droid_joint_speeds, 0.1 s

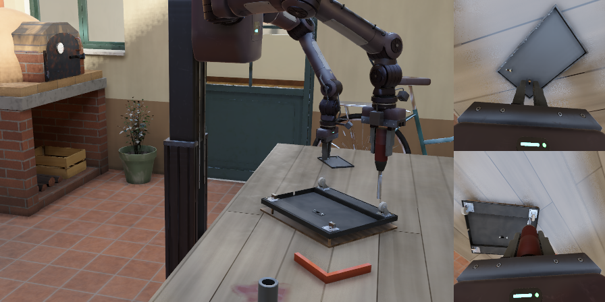R joints 97 35 -123 81 -61 8 79, 551 -239 987, 3 -2 -100, 85 -52 4, 35. L joints 62 63 -119 82 -35 -6 -91, 347 423 775, -1 1 -100, -36 -93 -1, 15. Torso joints 877. Base. Camera 518 -1747 1367, -26 93 -26, 96 27 1

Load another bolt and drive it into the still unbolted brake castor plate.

[0.00, -0.01, 0.00, -0.01, 0.00, 0.01, 0.00, 1.00, 0.00, -0.01, 0.00, -0.01, 0.00, 0.01, 0.00, 1.00, 0.000, 0.000, 0.000, 0.00]
